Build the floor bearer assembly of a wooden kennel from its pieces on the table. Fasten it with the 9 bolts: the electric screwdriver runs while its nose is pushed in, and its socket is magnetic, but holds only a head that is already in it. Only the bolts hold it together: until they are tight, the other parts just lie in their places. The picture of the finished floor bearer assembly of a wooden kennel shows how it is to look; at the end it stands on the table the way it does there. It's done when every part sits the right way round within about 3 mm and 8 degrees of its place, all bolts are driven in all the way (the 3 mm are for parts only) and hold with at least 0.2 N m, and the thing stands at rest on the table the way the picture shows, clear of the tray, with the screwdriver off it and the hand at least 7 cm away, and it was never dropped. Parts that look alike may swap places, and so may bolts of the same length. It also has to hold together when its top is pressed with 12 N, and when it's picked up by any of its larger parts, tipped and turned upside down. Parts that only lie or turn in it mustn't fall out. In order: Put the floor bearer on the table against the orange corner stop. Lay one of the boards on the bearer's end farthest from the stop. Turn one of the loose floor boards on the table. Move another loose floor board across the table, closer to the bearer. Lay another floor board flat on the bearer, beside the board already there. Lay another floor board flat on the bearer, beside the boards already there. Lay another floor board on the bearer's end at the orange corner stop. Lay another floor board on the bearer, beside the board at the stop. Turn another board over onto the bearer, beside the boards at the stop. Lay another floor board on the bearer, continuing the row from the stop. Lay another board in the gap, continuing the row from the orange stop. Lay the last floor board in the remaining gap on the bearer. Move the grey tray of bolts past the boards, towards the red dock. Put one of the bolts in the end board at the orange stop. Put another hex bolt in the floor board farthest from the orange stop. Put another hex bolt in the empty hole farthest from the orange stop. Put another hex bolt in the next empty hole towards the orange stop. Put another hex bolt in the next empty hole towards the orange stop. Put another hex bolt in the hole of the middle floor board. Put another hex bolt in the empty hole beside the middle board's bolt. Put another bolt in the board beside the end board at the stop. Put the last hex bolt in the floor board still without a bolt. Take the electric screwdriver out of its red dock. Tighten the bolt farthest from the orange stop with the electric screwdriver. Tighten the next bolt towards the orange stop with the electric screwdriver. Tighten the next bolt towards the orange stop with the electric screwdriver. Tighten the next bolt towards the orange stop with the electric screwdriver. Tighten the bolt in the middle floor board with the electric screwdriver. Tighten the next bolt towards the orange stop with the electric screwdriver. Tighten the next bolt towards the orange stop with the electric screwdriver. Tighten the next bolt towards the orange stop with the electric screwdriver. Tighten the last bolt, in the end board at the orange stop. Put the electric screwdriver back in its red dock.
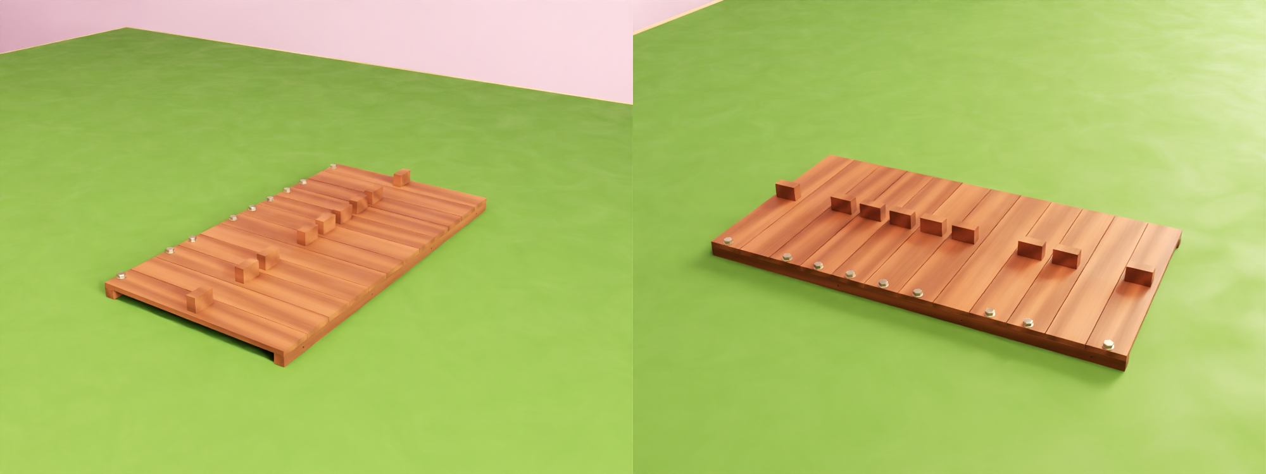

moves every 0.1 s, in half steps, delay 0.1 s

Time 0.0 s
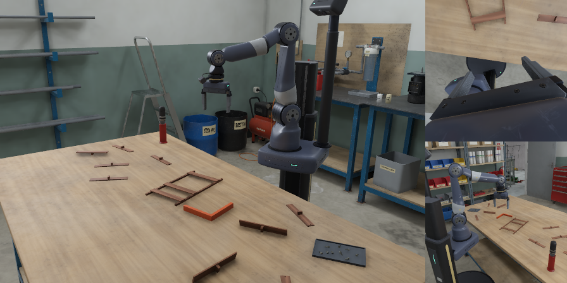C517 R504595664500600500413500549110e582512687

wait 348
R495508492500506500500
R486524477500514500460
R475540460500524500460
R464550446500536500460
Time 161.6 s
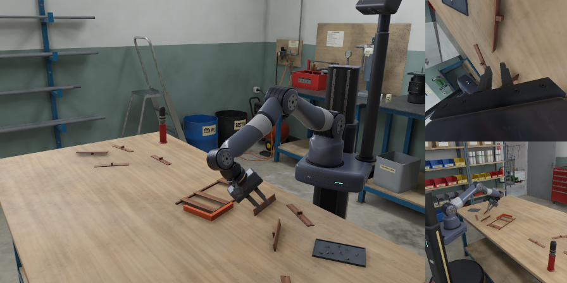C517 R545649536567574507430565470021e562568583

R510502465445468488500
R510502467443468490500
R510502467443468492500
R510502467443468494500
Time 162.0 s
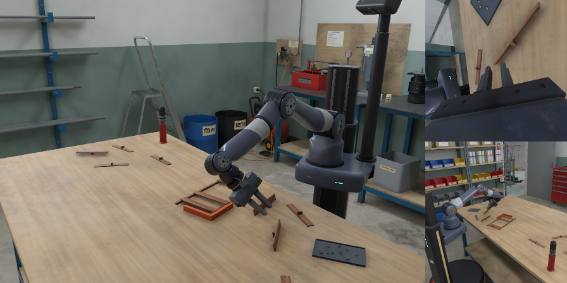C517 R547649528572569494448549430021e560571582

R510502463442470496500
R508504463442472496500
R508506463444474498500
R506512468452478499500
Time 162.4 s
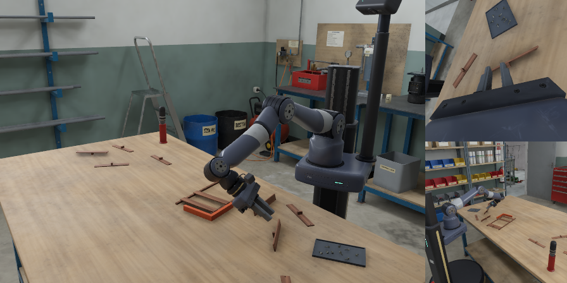C517 R548651520577561482467514407021e559576581

R506516476468486500500
R505522488486494501500
R504518496
hold
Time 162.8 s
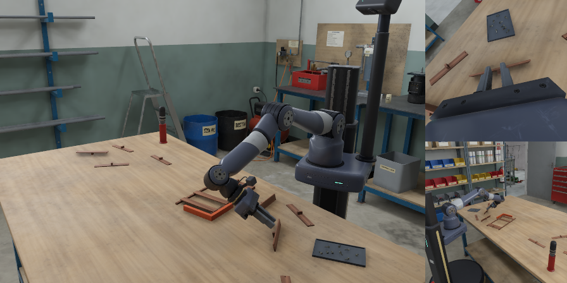C517 R549655516578558479474500403021e559581579

R500500502
hold
hold
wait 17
R502504502
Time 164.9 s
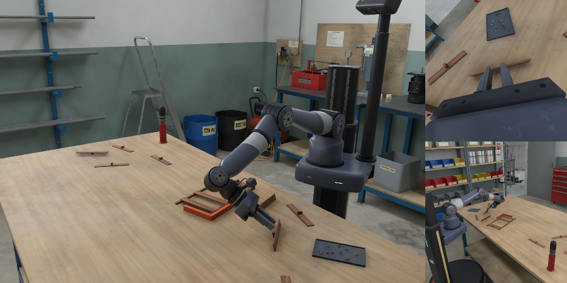C517 R549655516578559478474500404021e559581579

R504514502
R504520502
R504520502
R502518502
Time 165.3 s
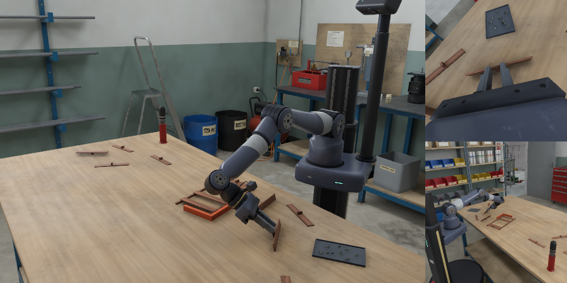C517 R550659516578559478474500404021e558583579

R502514502
R500512502
R500510502
R500510502
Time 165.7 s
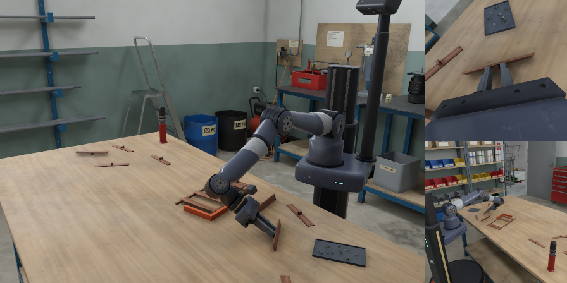C517 R549662517578558478474500404021e558586579

R500506500
hold
R500500502
R500500502500500500494
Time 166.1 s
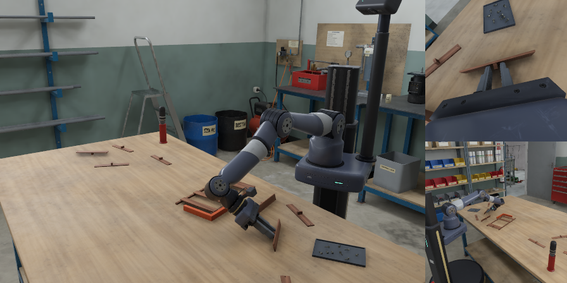C517 R549663516578559478474500404021e558587579

hold
R500498502500500500494
hold
R500498502500500500497
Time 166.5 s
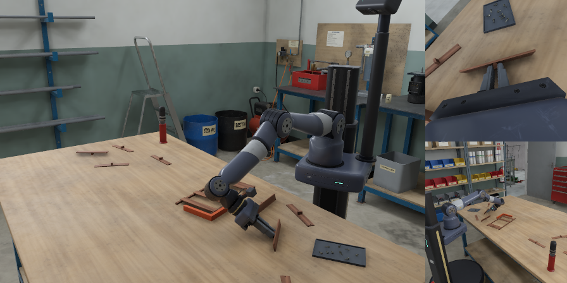C517 R549664517578558479474500404011e558587579

hold
R502498500500500500497
hold
hold
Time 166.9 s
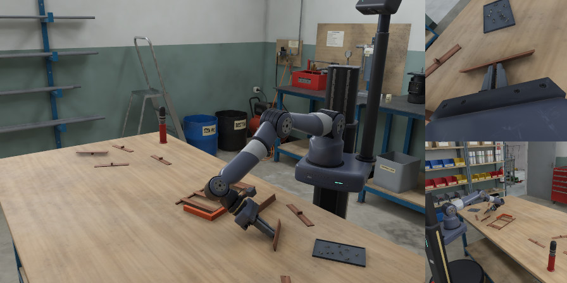C517 R549663516578558479474500404007e558587579

R500498502
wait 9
R500496502
R502480502
R502458502502502500500
R501436508516506501500
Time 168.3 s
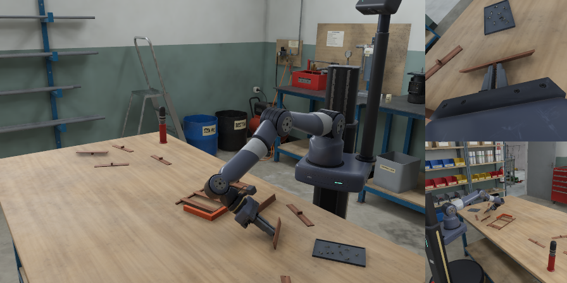C517 R549659516578558478473501404007e558583579

R499422518532512502500
R490424539544518503500
R480432561552520505500
R473454582557522506500
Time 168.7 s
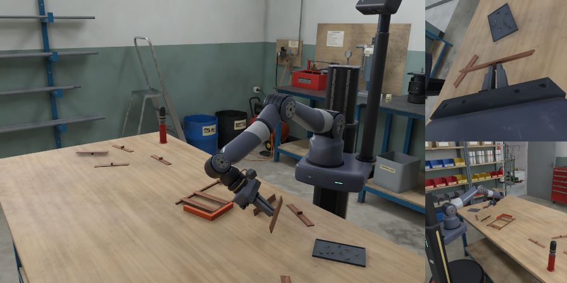C517 R547643525575566489461529413007e561570583

R470476592559526508500
R468492594559526510500
R468498594559528512500
R468500594559528512500
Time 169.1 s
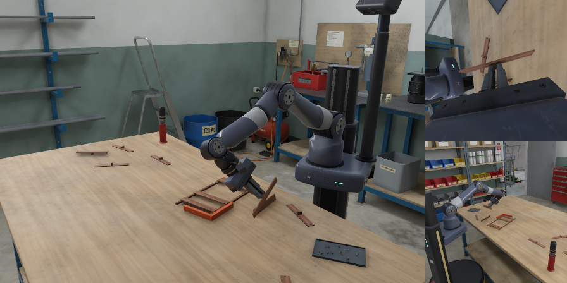C517 R540640545569572505442558443007e560562589

R470500596559528514500
R470500596559528518500
R470496594557528518500
R470498594557530520500
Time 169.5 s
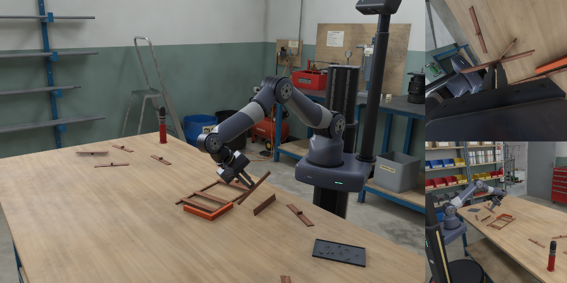C517 R534640565563574523427567486007e559558594

R470500594558528522500
R470498596556528524500
R470498598556528526500
R470500600554526527500
